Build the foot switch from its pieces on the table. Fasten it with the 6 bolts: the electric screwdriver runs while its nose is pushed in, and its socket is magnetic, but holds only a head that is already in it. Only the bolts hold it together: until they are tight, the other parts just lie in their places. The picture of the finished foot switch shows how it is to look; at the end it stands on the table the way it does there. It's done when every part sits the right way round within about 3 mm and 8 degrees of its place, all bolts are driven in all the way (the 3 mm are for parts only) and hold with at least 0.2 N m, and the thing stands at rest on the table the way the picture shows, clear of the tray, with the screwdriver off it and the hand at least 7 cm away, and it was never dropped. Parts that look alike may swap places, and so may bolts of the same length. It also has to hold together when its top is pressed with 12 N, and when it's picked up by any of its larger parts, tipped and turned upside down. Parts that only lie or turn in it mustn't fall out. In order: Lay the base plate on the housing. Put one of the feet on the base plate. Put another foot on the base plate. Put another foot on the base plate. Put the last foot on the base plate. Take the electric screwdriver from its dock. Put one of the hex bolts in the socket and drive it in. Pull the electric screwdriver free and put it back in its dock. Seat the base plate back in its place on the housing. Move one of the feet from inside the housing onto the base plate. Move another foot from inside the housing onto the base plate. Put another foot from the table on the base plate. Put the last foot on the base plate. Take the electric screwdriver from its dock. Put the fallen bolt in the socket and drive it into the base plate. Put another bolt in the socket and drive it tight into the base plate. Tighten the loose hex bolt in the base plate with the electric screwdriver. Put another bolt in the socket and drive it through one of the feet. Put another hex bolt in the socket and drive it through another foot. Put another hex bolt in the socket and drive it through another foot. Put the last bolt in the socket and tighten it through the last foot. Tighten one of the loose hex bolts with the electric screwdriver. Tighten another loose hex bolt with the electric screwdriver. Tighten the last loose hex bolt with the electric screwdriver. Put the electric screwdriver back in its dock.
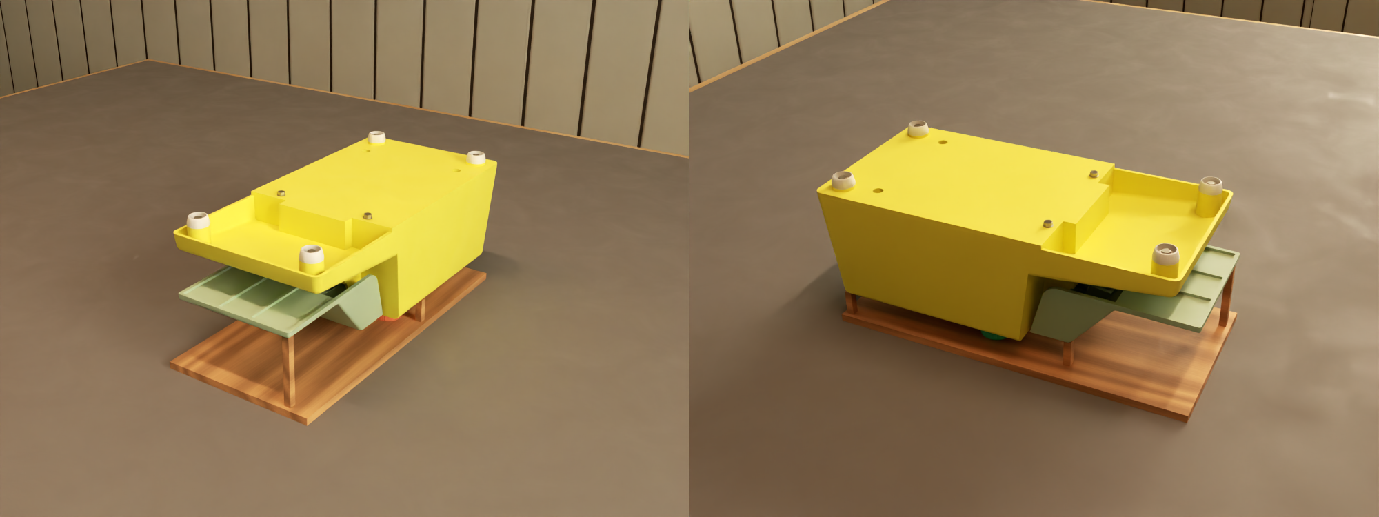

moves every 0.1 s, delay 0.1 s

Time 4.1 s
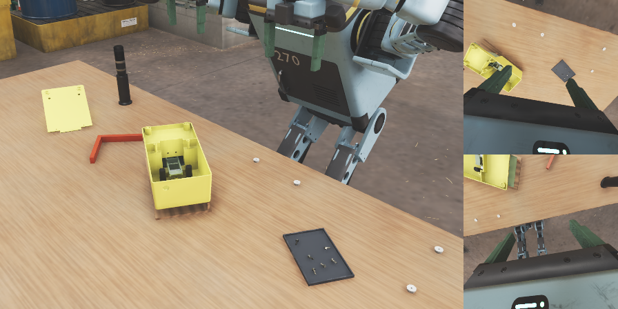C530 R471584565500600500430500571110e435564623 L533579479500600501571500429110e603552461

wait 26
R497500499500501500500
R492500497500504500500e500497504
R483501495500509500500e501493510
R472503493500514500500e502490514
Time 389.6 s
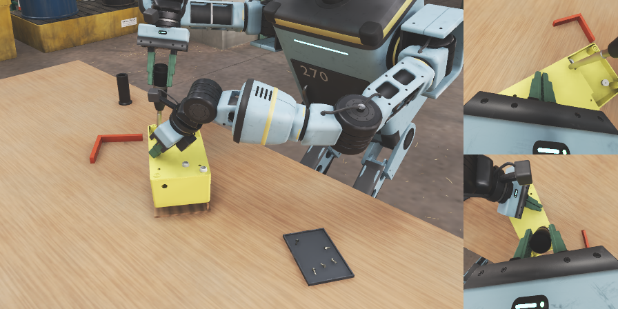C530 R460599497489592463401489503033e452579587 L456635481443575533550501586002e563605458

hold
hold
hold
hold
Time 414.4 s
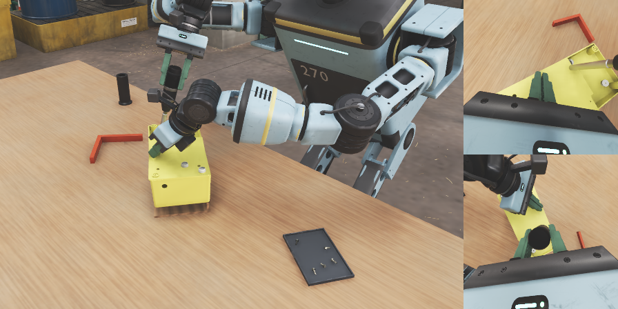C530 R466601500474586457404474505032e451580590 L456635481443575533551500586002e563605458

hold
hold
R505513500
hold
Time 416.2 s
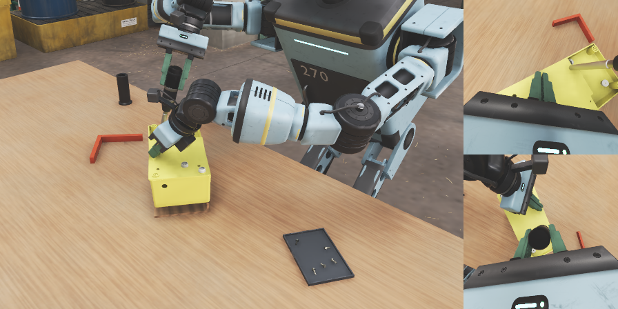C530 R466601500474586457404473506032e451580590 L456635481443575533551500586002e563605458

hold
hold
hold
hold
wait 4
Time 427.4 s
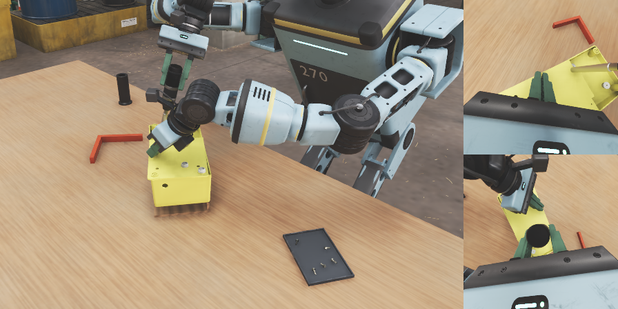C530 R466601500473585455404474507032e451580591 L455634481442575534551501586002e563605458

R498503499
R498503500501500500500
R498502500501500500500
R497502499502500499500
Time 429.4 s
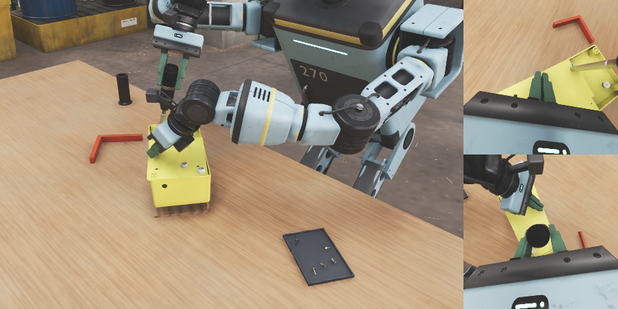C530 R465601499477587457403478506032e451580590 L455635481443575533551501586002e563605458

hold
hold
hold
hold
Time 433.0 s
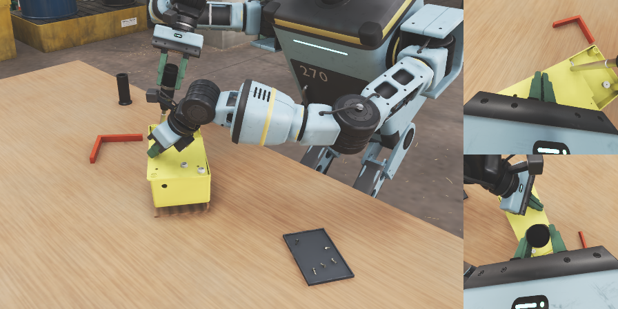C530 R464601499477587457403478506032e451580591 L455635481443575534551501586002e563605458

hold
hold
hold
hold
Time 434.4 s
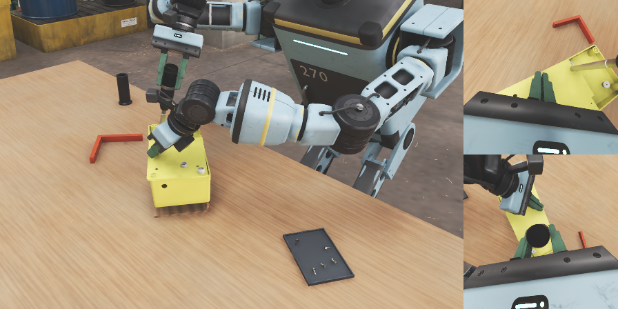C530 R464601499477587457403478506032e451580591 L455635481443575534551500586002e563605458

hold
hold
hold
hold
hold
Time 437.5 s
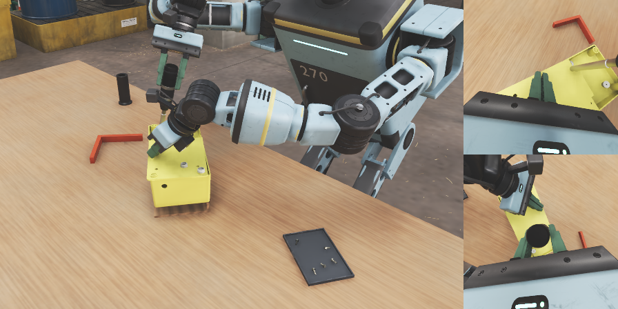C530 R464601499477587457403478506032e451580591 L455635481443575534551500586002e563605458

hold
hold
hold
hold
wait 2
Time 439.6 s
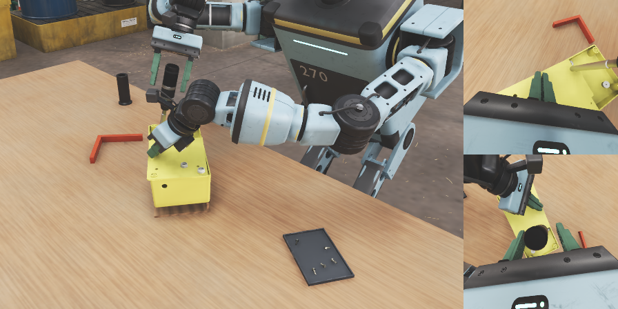C530 R464601499477588457403478506060e451580590 L455635481443575534551500586002e563605458

hold
hold
hold
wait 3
L500500500
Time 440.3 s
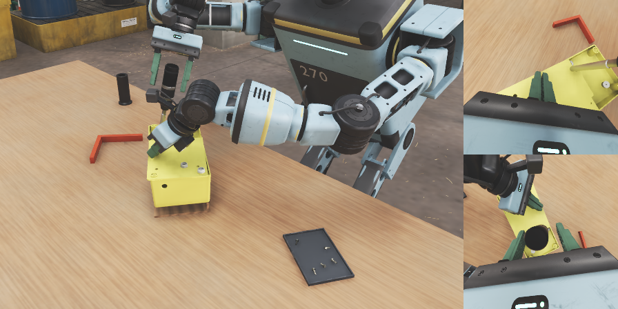C530 R464601499477588458403478506060e451580590 L455635481443575534551500586002e563605458

L500498500
R500500500500501500500 L500494499
R500499500500502500500 L501490498500501500500
R500499499499505500500 L504489495499502499500
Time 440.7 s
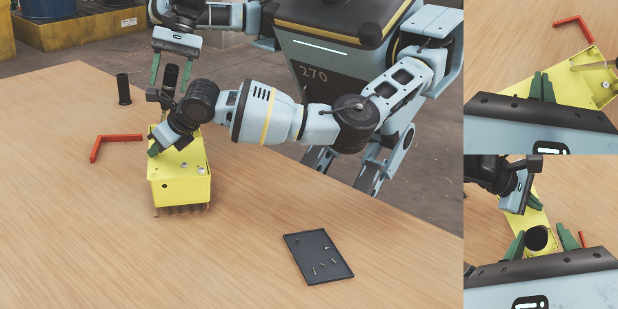C530 R464601499477588458403478507060e451580590 L455634481443575534551500586002e563604458

R499499499498510500500 L507491491499503498500
R499499499498514499500 L511494486499506498500
R499499499497516499500 L514497482498508497500
R499498499497517499500 L516498480497508496500
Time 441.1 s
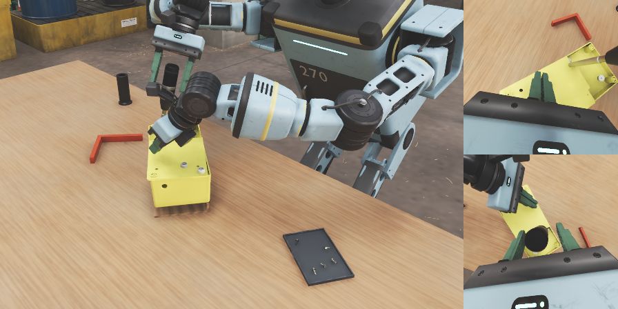C530 R464601499472587459404479520060e451579589 L458630477446577535556500583002e563601457

R499498500497518499500 L516498480497508496500
R499498500497518499500 L516499479497508496500
R499499500497518499500 L516501480498508496500
R499499500497518499500 L513503484498507497500
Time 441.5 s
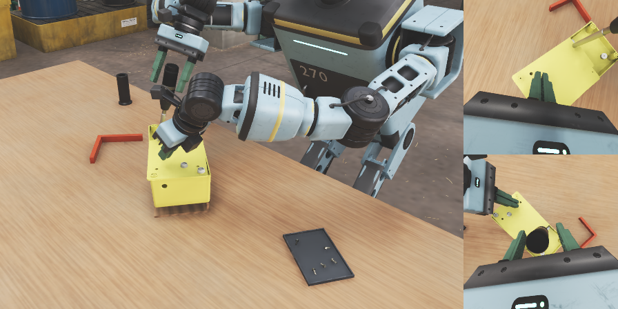C530 R463600499463586463413482546060e452578585 L465629468455581538565500576002e565598455

R499499501497517499500e503490493 L509506488499505498500
R500498500497517499500e504484495 L505508493499502499500
R500497500496518499500e504482495 L502509497
R500498500496518499500e505482495 L500508499e500504500
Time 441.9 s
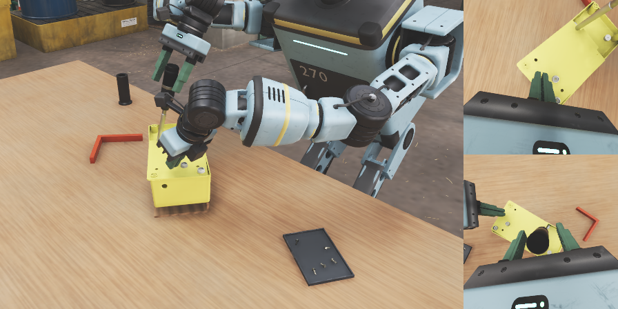C530 R463599499456585470428486568060e454574581 L469631462461583540571500571002e566598454

R499500501497517499500e506483494 L500506500
R499499501498517499500e506483493
R500496500497517499500e507481493
R501498500496517499500e508482493 L500500500500501500500
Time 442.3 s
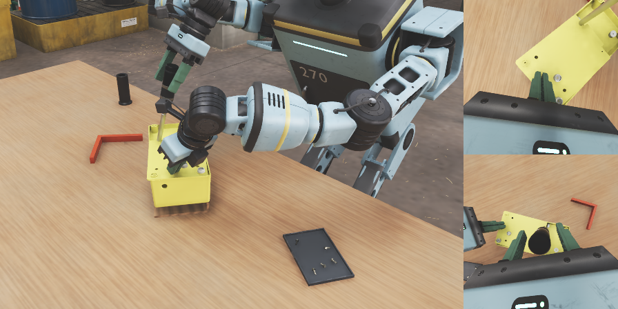C530 R463599499450584479448491585060e456567579 L469634462461583539571500571002e566599454

R500501501497518499500e508485493
R500497500497517499500e509482493 L499498500
R500498501497515499500e508484494
R500499501498511499500
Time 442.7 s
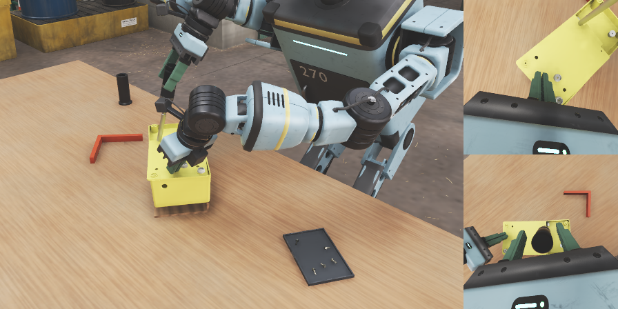C530 R463598499447584488472496596060e460559576 L469634462461583540571500570002e566599454

R500499500499507499500e505491497
hold
hold
R501500500500500500500
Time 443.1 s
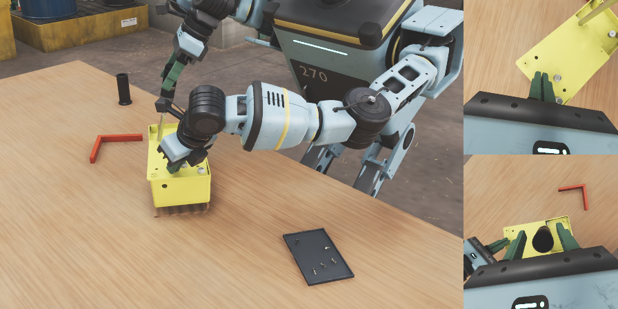C530 R463598499447584492484499599060e462555574 L469634462461583540571500570002e566599454

R500500500
hold
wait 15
R500500501499500500500
R500500503499499501460
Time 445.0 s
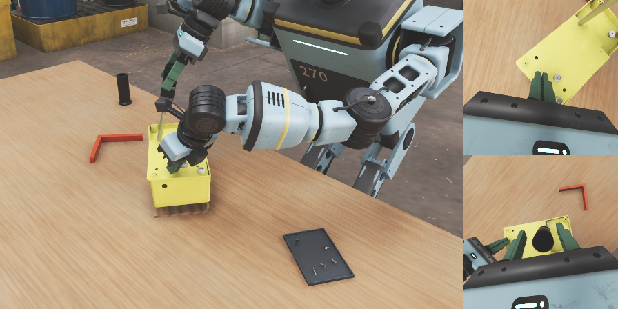C530 R463598499447584492484499599060e462555574 L469634462461583540571500570002e566599454

R500500503499499501460
R500500502499500500460
R500500501500500500460
R500500500500500500490
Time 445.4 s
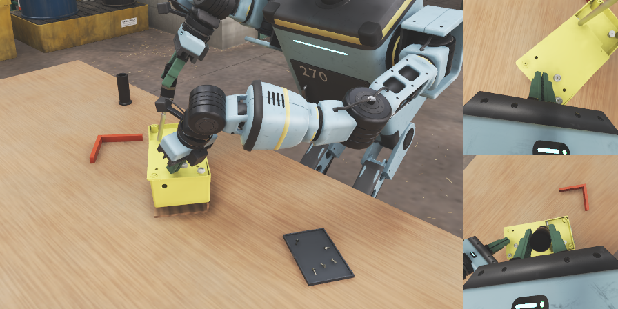C530 R463598500446584491483500599033e461555576 L469634462461583540571500570002e566599454

R500500500500500500490
R500500500500500500490
hold
hold
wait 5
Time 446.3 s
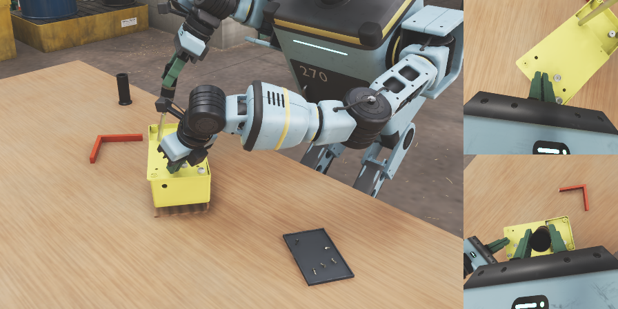C530 R463598500446584490483500598033e461555576 L469634462461583540571500570002e566599454

hold
hold
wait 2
L500503500
L500506500
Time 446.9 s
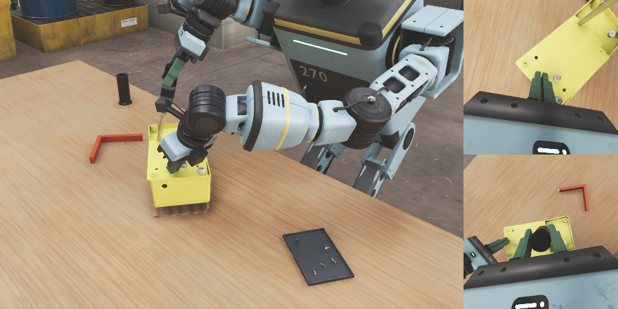C530 R463598500446584491483500598033e461555576 L469634462461583540571500570002e566599454

L500507500
L500507500
L500510500
L500512500
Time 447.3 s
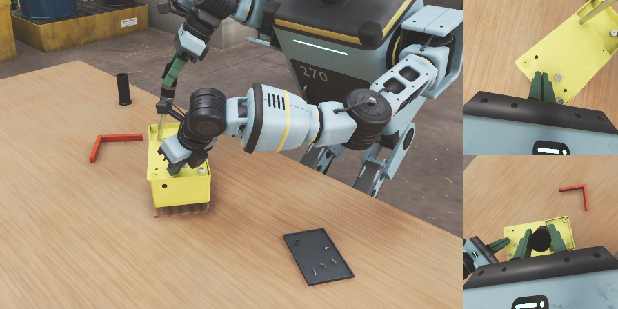C530 R463598500446583490483500598033e461555576 L469635462461583540571500570002e566600454

L500514500
L500515500
L500516500
L500517500
hold
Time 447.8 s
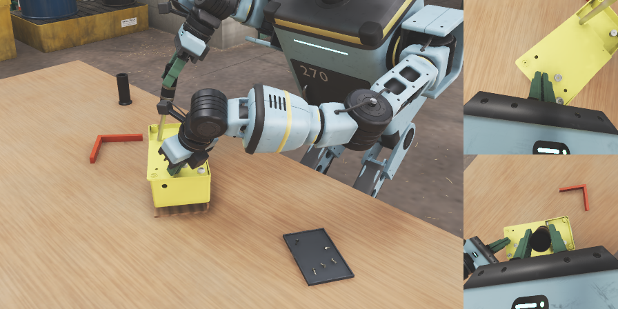C530 R463598500446583490483500598033e461555576 L469635462460582540571501570002e566600454

hold
hold
hold
hold
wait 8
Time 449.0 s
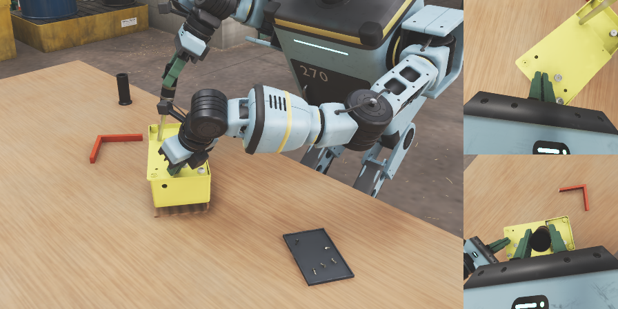C530 R463598500446583490483500598033e461555576 L469635462460582540571501570002e566600454

hold
hold
hold
hold
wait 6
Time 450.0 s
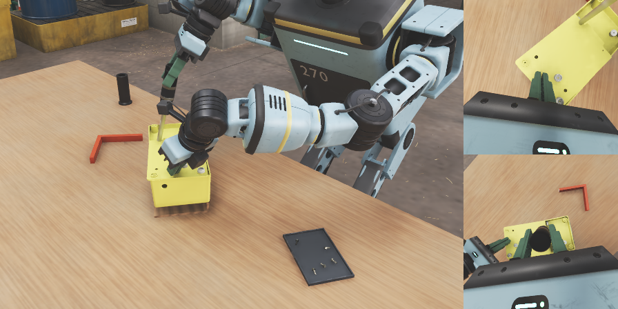C530 R463598501446583490483500598033e461555576 L469635462460582540571501570002e566600454

hold
hold
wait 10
R498500499
R497500499501500498500
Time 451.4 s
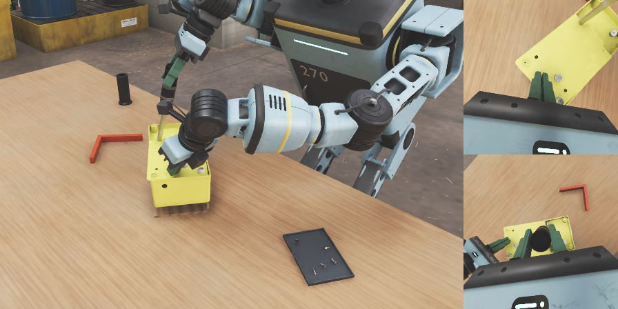C530 R463598500446583490483500598033e461555576 L469635462460582540571501570002e566600454

R496500499
R496500499501500498500
R496500499501501498500
hold
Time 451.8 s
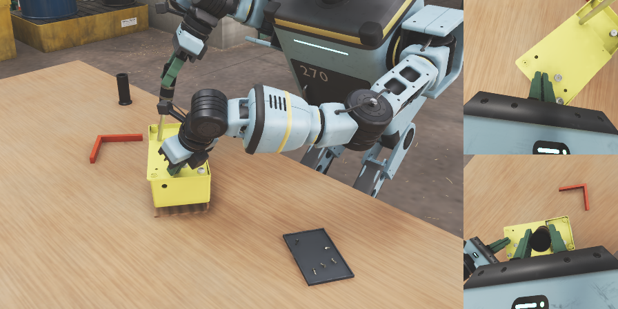C530 R462598500448585490482501598033e461556576 L469635462460582540571501570002e566600454

R498500499501500499500
hold
hold
hold
hold
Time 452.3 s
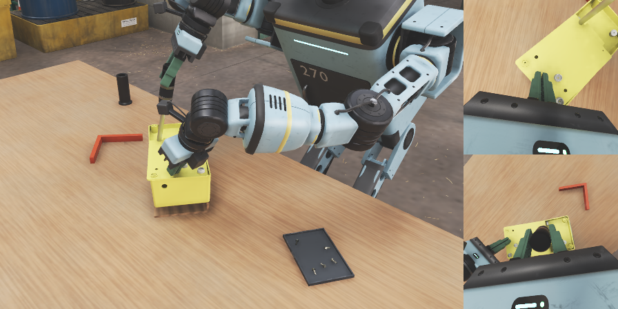C530 R462598500448585490483501598033e461556576 L469635462460582540571501570002e566600454

R497500499501500498500
R496500499
R495500499501500497500
R495500498502500497500
hold
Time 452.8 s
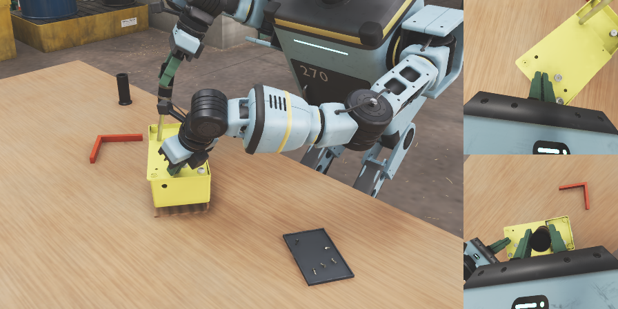C530 R461597500451586490483501598033e460556577 L469635462460582540571501570002e566600454

R500500499
R501500500500500501500
hold
hold
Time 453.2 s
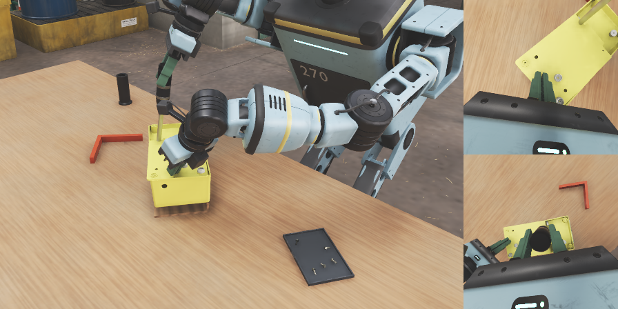C530 R460597500452588491483500599033e460557577 L469635462460582540571501570002e566600454

hold
hold
hold
hold
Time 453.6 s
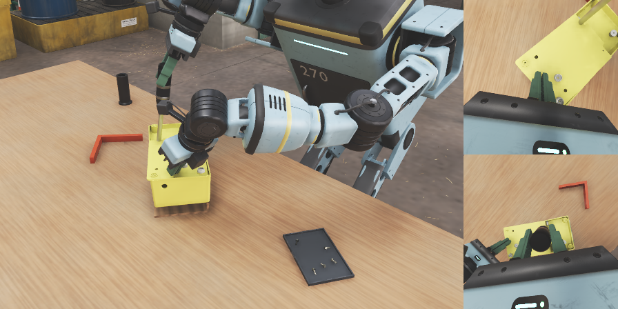C530 R460597500452587491483500599033e460557577 L469635462460582540571501570002e566600454

hold
hold
hold
hold
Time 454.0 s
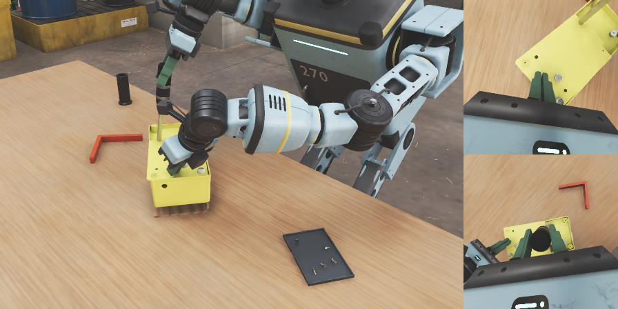C530 R460597500452587491483501599033e460557577 L469635462460582540571501570002e566600454

hold
hold
hold
hold
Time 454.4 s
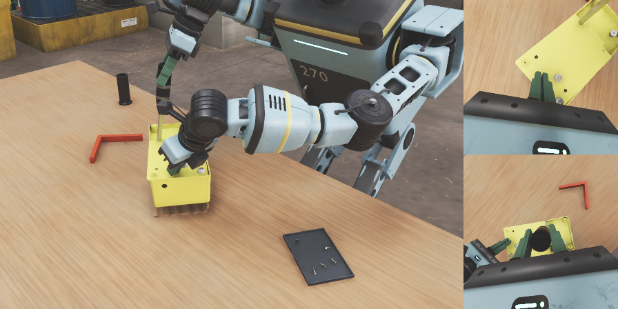C530 R460597500452587491483501599033e460557577 L469635462460582540571501570002e566600454

hold
hold
hold
hold
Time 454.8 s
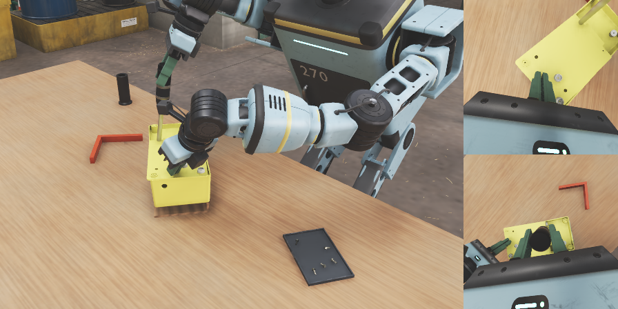C530 R460597500452587491483501599033e460557577 L469635462460582540571501570002e566600454

hold
hold
hold
hold
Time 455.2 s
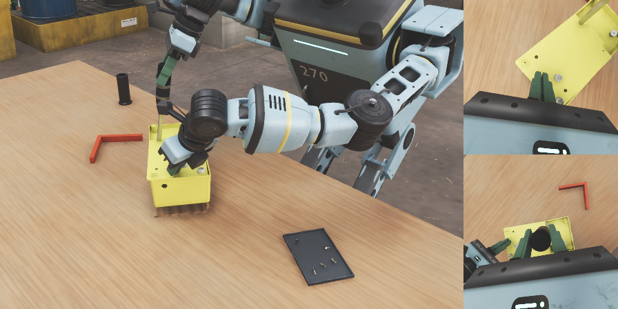C530 R460597500452587491483500599033e460556577 L469635462460582540571501570002e566600454

hold
hold
hold
hold
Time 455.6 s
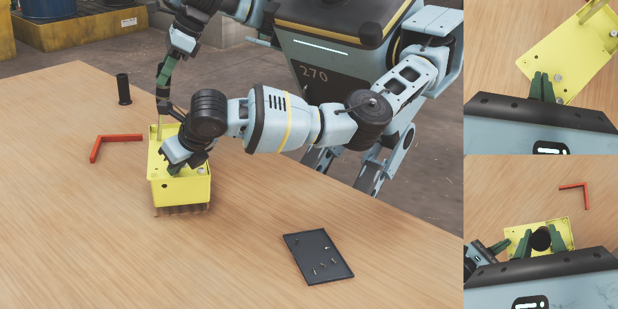C530 R460597500451587491483500599033e460556577 L469635462460582540571501570002e566600454

hold
hold
hold
hold
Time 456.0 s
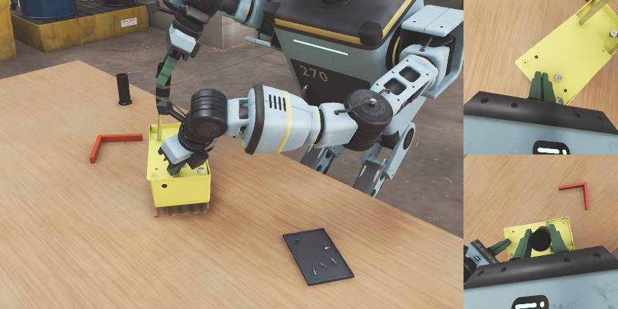C530 R460597500451587491483501599033e460556577 L469635462460582540571501570002e566600454

hold
R502501501500500499500
R500501502499500498500
R500501503499499497500
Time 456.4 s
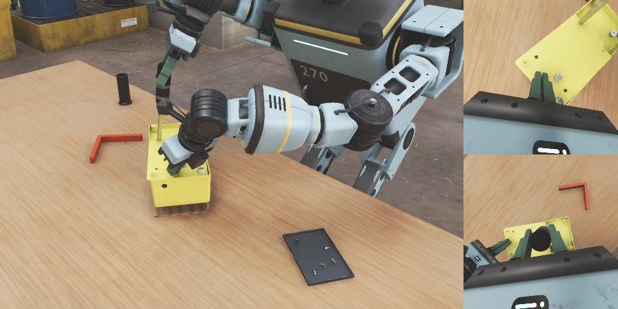C530 R459597500451587491483501599033e460556577 L469635462460582540571501570002e566600454

R500501503498499497500
R500501502
R501501501
hold
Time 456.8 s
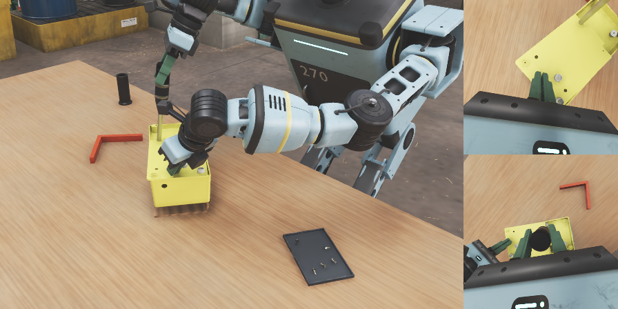C530 R459597501453587489483504598033e459557579 L469635462460582540571501570002e566600454

hold
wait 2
R500501501500500498500
R499501502499500497500
R499501503498499497500
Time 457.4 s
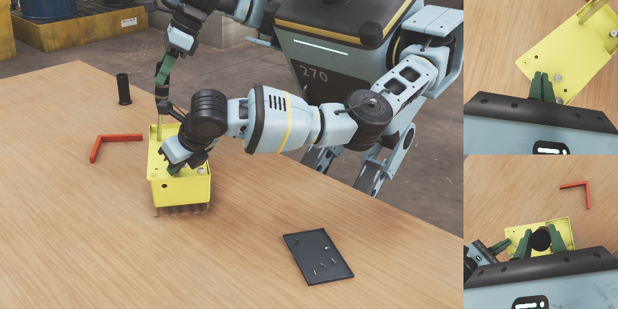C530 R459597501453588489483504598033e459557580 L469635462460582540571501570002e566600454

R499501503498499497500
R500501503
hold
R501501501
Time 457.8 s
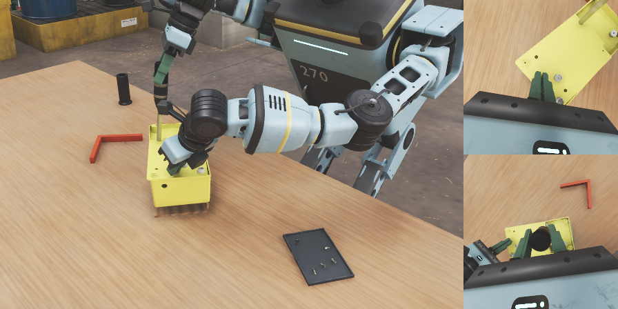C530 R458597502455588486482506598033e458558582 L469635462460582540571501570002e566600454

hold
hold
hold
R499501502499500497500
